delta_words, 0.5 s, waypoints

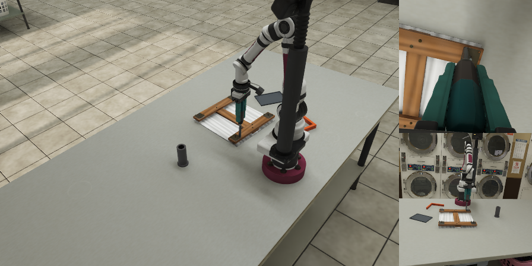R 135 836 1142, 0 100 -1, -62 0 -78, 27. Camera 975, -3 62 78, 100 5 0

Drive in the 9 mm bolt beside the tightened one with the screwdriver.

R down 3 tipaway 0 close 27
